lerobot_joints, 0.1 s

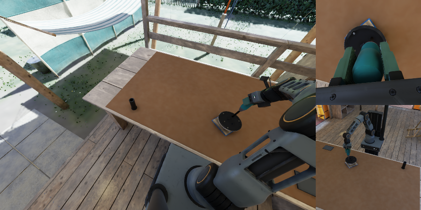R joints 20 23 98 19 47 123, 552 -130 239, 30 15 -94, 43 -90 -1, 37. Torso joints 480. Base. Head 25 56. Camera 4 197 736, 51 24 -83, 42 -91 0
{"j1.pos": 20.0, "j2.pos": 23.0, "j3.pos": 97.9, "j4.pos": 19.2, "j5.pos": 46.8, "j6.pos": 122.6, "grip.pos": 40, "t1.pos": 480.0, "forward.pos": 0.0, "left.pos": 0.0, "turn_left.pos": 0.0, "pan.pos": 25.0, "tilt.pos": 56.0}

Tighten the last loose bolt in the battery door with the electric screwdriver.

{"j1.pos": 20.3, "j2.pos": 23.4, "j3.pos": 98.5, "j4.pos": 20.2, "j5.pos": 45.7, "j6.pos": 121.4, "grip.pos": 29, "t1.pos": 479.7, "forward.pos": 0.1, "left.pos": 0.0, "turn_left.pos": 0.0, "pan.pos": 25.0, "tilt.pos": 56.0}
